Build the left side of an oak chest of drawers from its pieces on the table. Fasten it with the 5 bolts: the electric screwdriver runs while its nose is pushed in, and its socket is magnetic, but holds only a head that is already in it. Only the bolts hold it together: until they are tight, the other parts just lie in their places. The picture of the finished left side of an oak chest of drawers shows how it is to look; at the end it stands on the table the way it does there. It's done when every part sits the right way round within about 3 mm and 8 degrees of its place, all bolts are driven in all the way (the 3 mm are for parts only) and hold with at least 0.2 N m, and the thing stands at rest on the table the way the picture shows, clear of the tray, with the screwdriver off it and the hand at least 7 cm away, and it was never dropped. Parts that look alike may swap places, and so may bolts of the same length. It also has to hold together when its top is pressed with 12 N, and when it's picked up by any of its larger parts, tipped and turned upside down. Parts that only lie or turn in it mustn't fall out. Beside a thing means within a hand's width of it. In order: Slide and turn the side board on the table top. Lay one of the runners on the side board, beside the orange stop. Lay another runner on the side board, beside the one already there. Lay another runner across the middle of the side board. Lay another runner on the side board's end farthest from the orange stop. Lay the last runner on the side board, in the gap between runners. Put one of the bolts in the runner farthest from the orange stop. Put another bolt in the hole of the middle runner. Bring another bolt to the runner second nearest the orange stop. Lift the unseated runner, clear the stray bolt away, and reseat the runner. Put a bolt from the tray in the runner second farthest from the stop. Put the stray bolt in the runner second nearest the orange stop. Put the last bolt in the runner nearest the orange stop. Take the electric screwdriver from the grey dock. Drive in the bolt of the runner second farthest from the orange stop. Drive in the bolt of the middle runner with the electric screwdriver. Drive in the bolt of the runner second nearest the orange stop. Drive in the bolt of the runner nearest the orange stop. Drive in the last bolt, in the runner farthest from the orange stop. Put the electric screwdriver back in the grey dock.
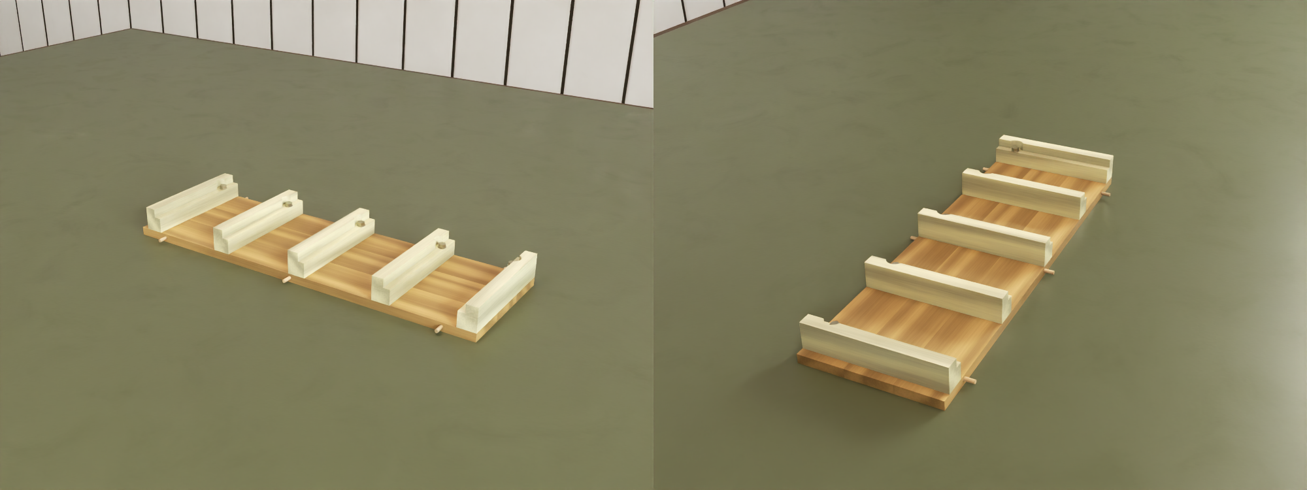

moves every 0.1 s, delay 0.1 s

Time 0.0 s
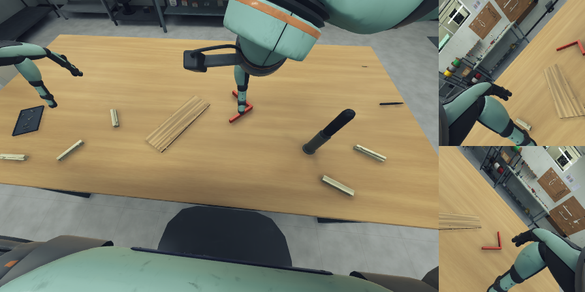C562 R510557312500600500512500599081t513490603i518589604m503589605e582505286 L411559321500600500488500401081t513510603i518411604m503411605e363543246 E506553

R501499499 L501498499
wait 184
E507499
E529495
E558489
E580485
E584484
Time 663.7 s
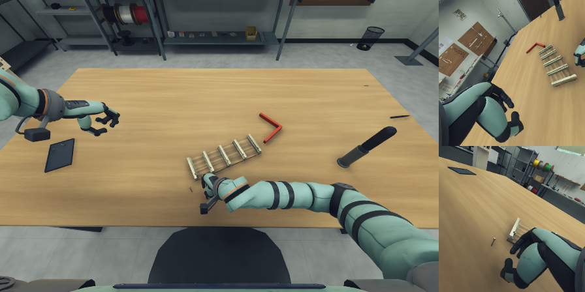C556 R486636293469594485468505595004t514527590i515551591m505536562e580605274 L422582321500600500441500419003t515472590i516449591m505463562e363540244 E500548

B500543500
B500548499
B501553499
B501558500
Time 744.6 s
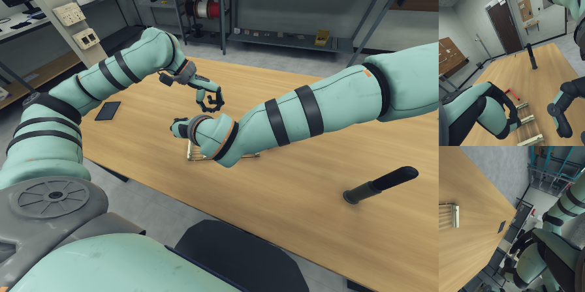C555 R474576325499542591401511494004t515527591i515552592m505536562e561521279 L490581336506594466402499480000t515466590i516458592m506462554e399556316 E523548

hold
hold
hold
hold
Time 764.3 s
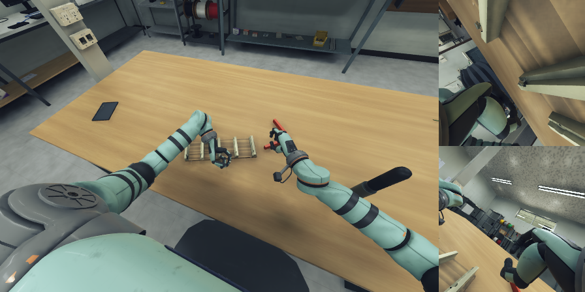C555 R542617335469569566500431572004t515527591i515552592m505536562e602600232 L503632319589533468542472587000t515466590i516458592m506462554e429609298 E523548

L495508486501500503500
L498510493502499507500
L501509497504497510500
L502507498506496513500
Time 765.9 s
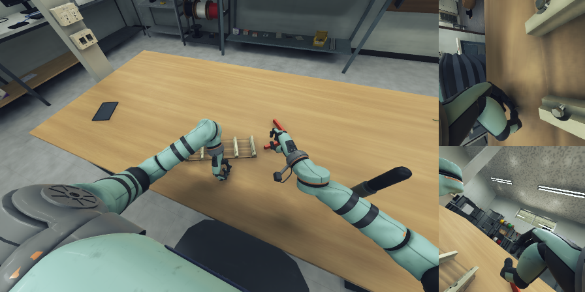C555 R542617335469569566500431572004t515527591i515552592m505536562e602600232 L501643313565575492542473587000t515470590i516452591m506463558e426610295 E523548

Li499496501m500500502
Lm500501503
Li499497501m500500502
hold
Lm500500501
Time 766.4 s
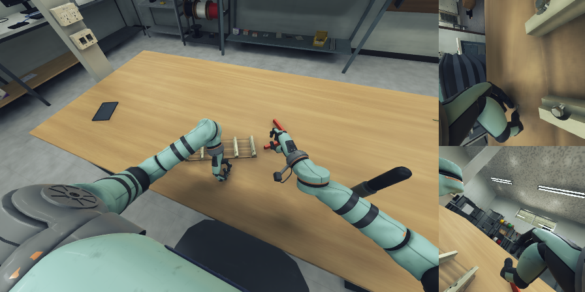C555 R542617335469569566500431572004t515527591i515552592m505536562e602600232 L501643313565575492542473587004t515473591i515449591m506463562e426610295 E523548

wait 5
L500497499
L500493498
L500487498i500500501e500497505
L500483499i500501500
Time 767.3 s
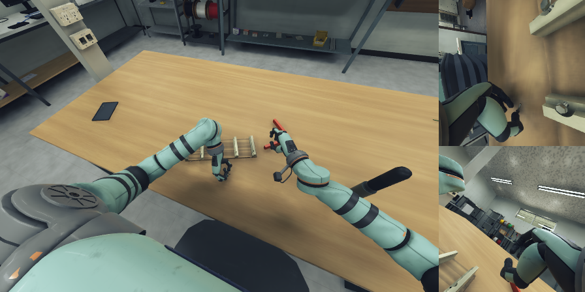C555 R542617335469569566500431572004t515527591i515552592m505536562e602600232 L501641313565575492542473587005t515472591i515447592m506463562e425610296 E523548

L500480500
L499480500
L499484499
L500490499
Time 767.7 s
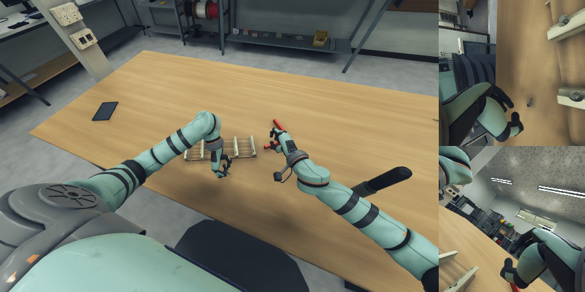C555 R542617335469569566500431572004t515527591i515552592m505536562e602600232 L501633313565575493541473587004t515473591i515448592m506463562e423606299 E523548

L500494499
hold
L500499499
hold
hold
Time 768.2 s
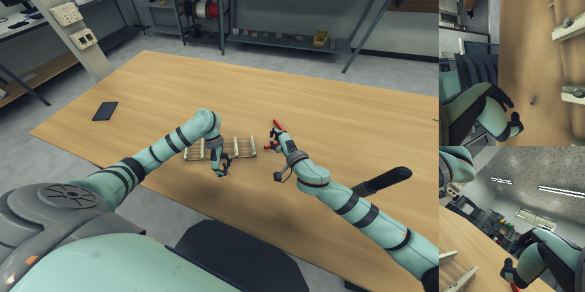C555 R541617335469569566500431572004t515527591i515552592m505536562e602600232 L501632313565575492542473587004t515473591i515448592m506463562e423605301 E523548

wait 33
R501498498 L500498499500499501500
R502496496499500499500 L499498500500496502500
R505494494497500498500 L498498500499492502500
R508492491496500498500 L498497500498489503500
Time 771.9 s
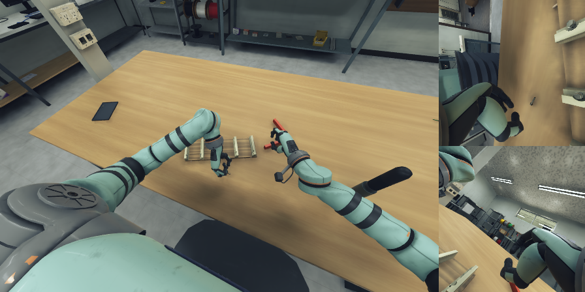C555 R542616334469570565499432573004t515527591i515552592m505536562e603599232 L501632313564576495538474589004t515472591i515448592m506463562e423605301 E523548

R510491489496500498500 L498496501498486504500e498503495
R511490489495499497500 L498496501497484504500
R512489488495499497500 L498496501497483504500
R513489487495499497500 L497495502498483505500
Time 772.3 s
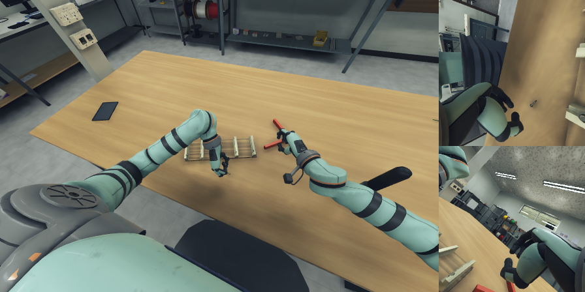C555 R547613329472575559497437578004t515527591i515552592m505536562e610591231 L500631314560580506519479596004t515472591i515448592m506463562e421606299 E523548

R513488487495500497500 L497496501497483505500
R512489488495500498500e515474498 L498497501497483504500
R511490488495499498500 L497496501498483504500
R511489488494499497500 L497495501498484505500
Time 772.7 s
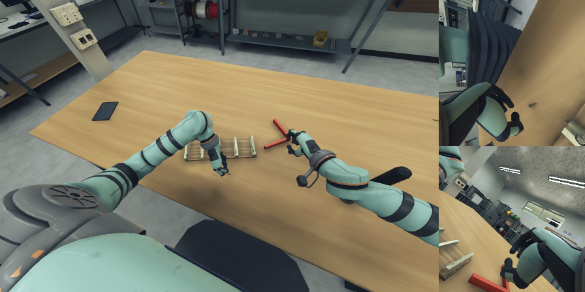C555 R553609324474580554494443582004t515527591i515552592m505536562e617581229 L499630316550585517494484598004t515472591i515448592m506463562e418606297 E523548

R511489489494499497500 L497496502497484505500e498502497
R511489490495499497500 L497496502497483504500
R511489489495500497500 L498496502497483504500
R511489488495500497500 L498496502498484505500
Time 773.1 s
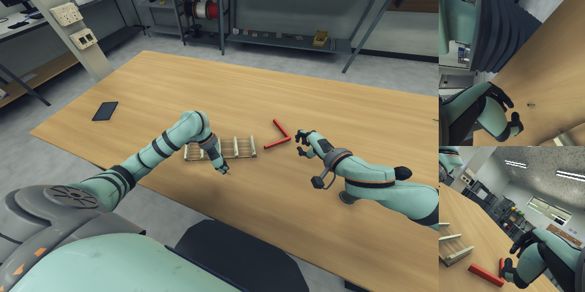C555 R558605319477586546491451587004t515527591i515552592m505536562e622569227 L497628317538589525470486594004t515472591i515448592m506463562e416606295 E523548

R511490488495499497500 L497496502498483505500
R512490488494499497500 L497496502497483504500
R512489488494499498500 L498497502497484504500
R512489488495500498500 L498497502497484504500e500501498
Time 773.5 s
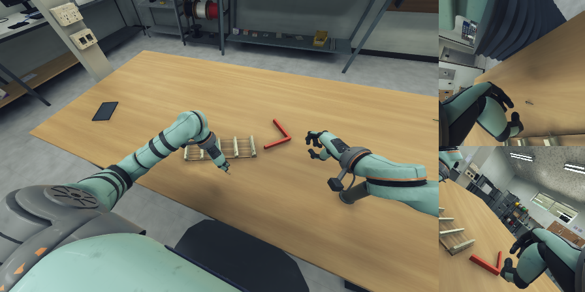C555 R563601313481590539488459590004t515527591i515552592m505536562e625558224 L496628319525592530447487584004t515472591i515448592m506463562e414605296 E523548

R512489488495500497500 L497496502496483502500
R512489488495499497500 L497496503495483501500
R511489488495499497500 L498497503495483500500
R511489489494500497500 L498497502495483500500
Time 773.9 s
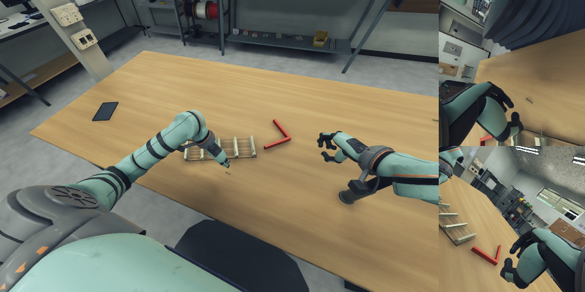C555 R569597308484593532486466593004t515527591i515552592m505536562e627548219 L494627321514595528428490568004t515472591i515448592m506463562e413606295 E523548

R512490488494500497500 L497496503495483500500
R512490487495499497500 L496495504495484499500e498503495
R511489487495499497500 L497495503495484499500
R511490487495500497500 L497496502495483499500
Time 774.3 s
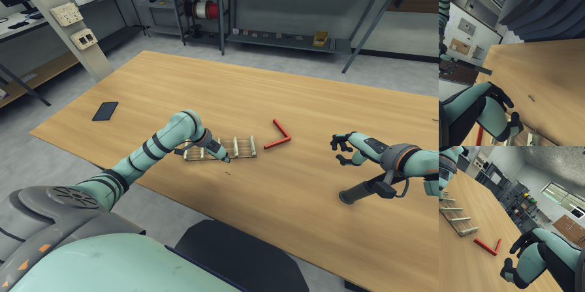C555 R574593302488596524484474595004t515527591i515552592m505536562e627538214 L493625322508597523412495548004t515472591i515448592m506463562e411606293 E523548

R512490488494500497500 L497496503495483499500
R511489488494499497500 L497497503495483500500
R511489488495499497500 L497497503495483500500e500503495
R511490488495500497500 L496497503495483499500
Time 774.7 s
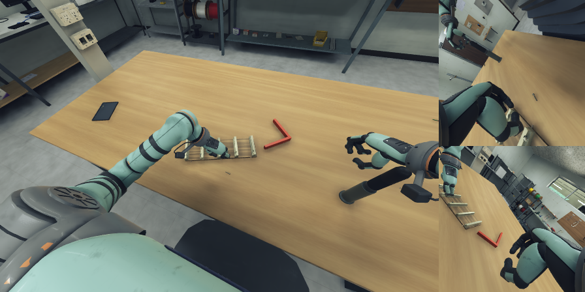C555 R580589297492598516483483597004t515527591i515552592m505536562e627531208 L492625324503599516403499523004t515472591i515448592m506463562e410606291 E523548

R512490487495500497500 L496496503495483499500
R512490487494499497500 L497496503495484499500
R512490487494499497500 L497497503495484499500
R512490488495500498500 L497497503494483500500e502503497
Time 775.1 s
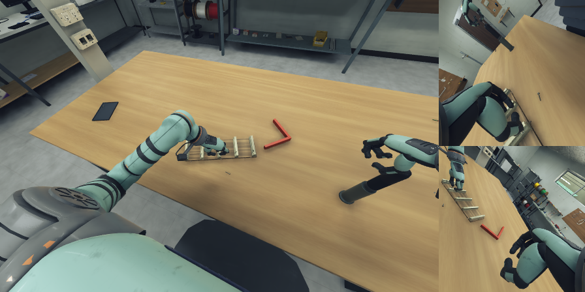C555 R585585291496600508481492598004t515527591i515552592m505536562e625527202 L491624325501600508400501497004t515472591i515448592m506463562e409607289 E523548

R511491489495500498500 L497497503495485500500
R509492490496500497500 L497497502496488500500
R505494493497500498500 L498497501497491500500
R502496496 L498498500499494500500
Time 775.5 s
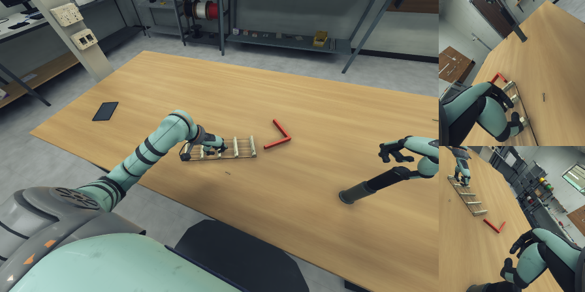C555 R590582286499600501481499598004t515527591i515552592m505536562e624525197 L489623326500600501403500476004t515472591i515448592m506463562e409608288 E523548

R501497498
hold
hold
hold
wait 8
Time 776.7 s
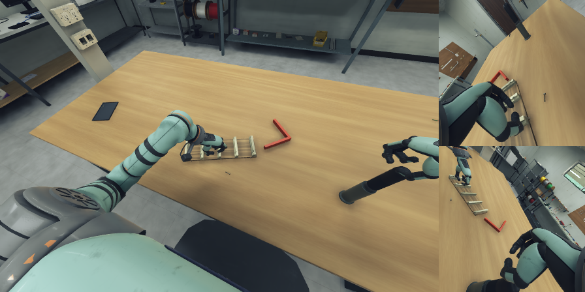C555 R590581286500600500481500598004t515527591i515552592m505536562e624524196 L489623326500600500404500473004t515472591i515448592m506463562e409608288 E523548

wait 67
B499503500
B494511500
L498499500500500499500 B488523500
B483535500
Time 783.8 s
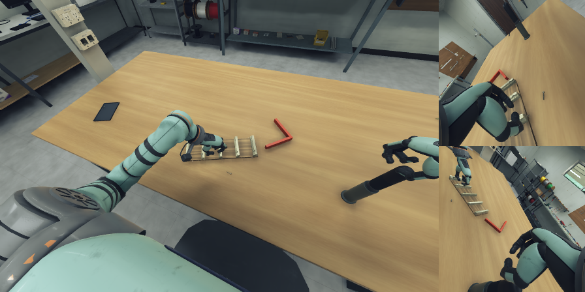C555 R590582286499600500481500598004t515527591i515552592m505536562e623524196 L488623326499600500404499473004t515472591i515448592m506463562e408608287 E523548

B478544501
B475550501
B474553501
B474553501
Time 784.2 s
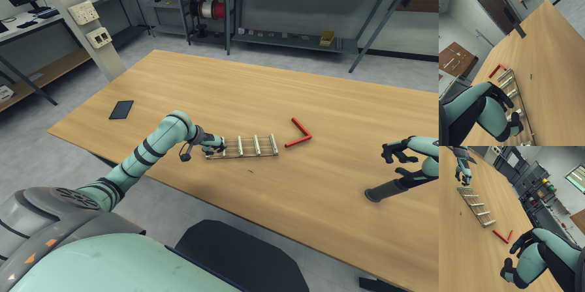C555 R590581286500600500481500598004t515527591i515552592m505536562e627524196 L489623326501600500404501473004t515472591i515448592m506463562e412608287 E523548

B475550500
B478543500
L501498499 B483534501
B489523501
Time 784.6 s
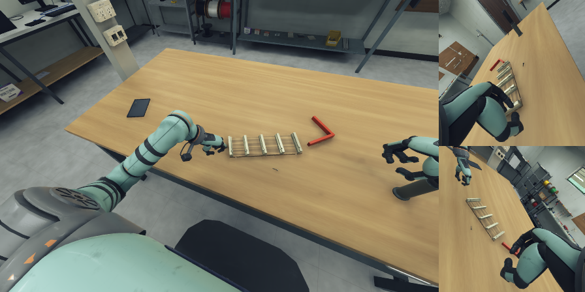C555 R591581286500600500481500598004t515527591i515552592m505536562e628525196 L490623327501600500404501473004t515472591i515448592m506463562e413608288 E523548

B495511500
hold
hold
hold
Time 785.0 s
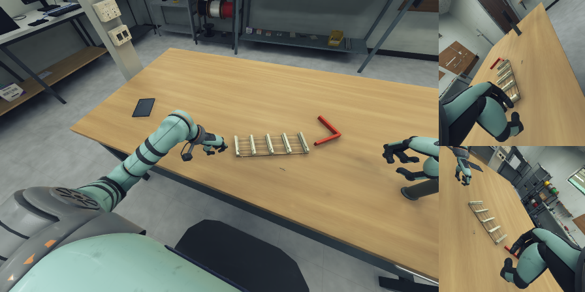C555 R591581286500600500481500598004t515527591i515552592m505536562e624525196 L490623327500600500404500473004t515472591i515448592m506463562e410608288 E523548

hold
hold
hold
hold
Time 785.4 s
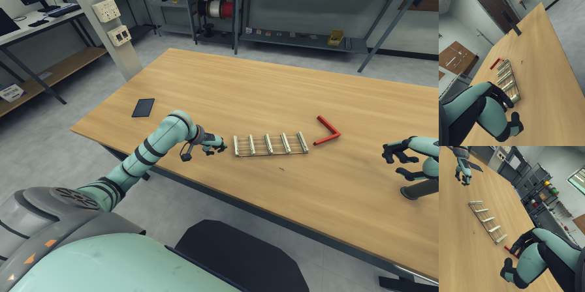C555 R591581286500600500481500598004t515527591i515552592m505536562e624524196 L489623327501600500404501473004t515472591i515448592m506463562e409608288 E523548

hold
hold
hold
hold
hold
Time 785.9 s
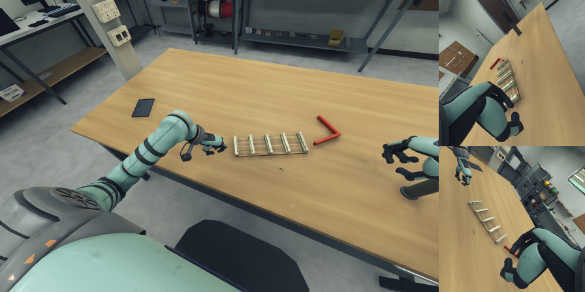C555 R590581286500600500481500598004t515527591i515552592m505536562e624524196 L489623327500600500404500473004t515472591i515448592m506463562e409608288 E523548

hold
R498501501500501500500 L499497500
R495505503500502501500 L498494500500499500500
R490512506500505503500 L496488502500498500500
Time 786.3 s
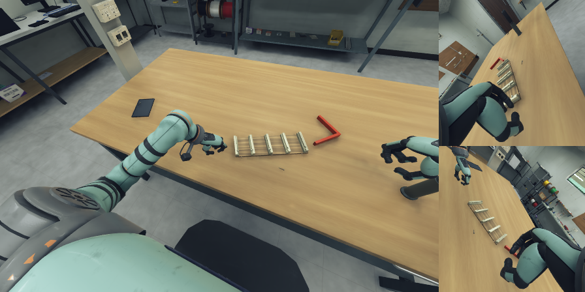C555 R590583287499600500483500598004t515527591i515552592m505536562e624525198 L489622327500600500404500472004t515472591i515448592m506463562e409607288 E523548

R486519510500509504500 L494481504500497500500
R482526515500512506500 L493476505500496500500
R480531517501514507500 L492472505500495500500e494485515
R479533519501515507500 L491470505500495500500
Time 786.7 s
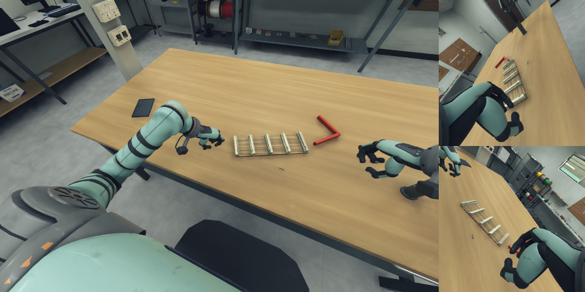C555 R583592292491600500497499600004t515527591i515552592m505536562e626529206 L487614329500600500405500467004t515472591i515448592m506463562e407603292 E523548

R477533519501515507500 L491469504500495500500
R476535519501515507500 L491469505500494500500
R475536518501516507500 L491468506500494500500e493478516
R475535517501516508500 L491468507500495500500
